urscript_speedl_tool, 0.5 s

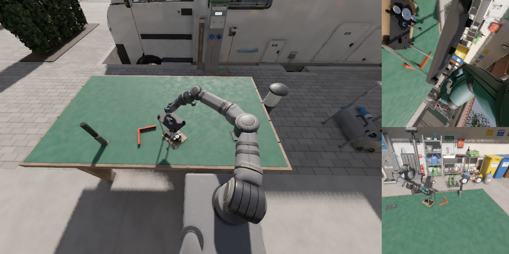R -151 569 548, -73 46 51, -51 14 -85, 0, tips 15 33 91, 16 44 92, 6 37 59. Base. Head 1 55. Camera 792, 0 82 57, 100 0 0

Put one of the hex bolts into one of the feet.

speedl(in_tool([0.012, 0.009, 0.012, 0.00, 0.00, 0.00]), a=5)
rq_move(255)
set_thumb([0.000, 0.000, 0.000])
set_index([0.000, 0.000, 0.000])
set_middle([0.000, 0.000, 0.000])
set_base([0.000, 0.000, 0.000])
set_head([0.00, 0.00])
